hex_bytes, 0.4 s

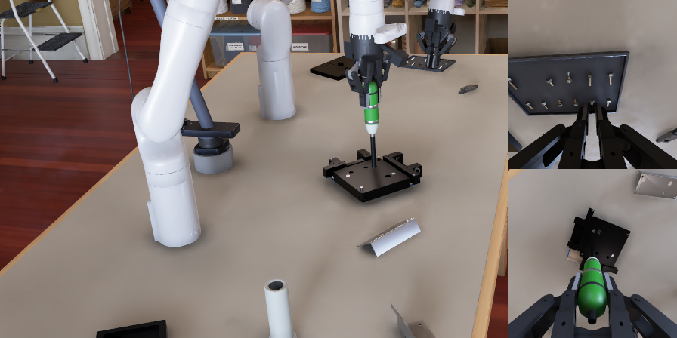R 181 643 1605, -1 100 1, -72 0 -70, 31. L 454 821 2282, -22 94 -26, 75 0 -66, 10. Camera 851, -5 44 90, 99 12 0

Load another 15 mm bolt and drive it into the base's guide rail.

80180080B800800800FFF7FE80280880380C7FCFFF
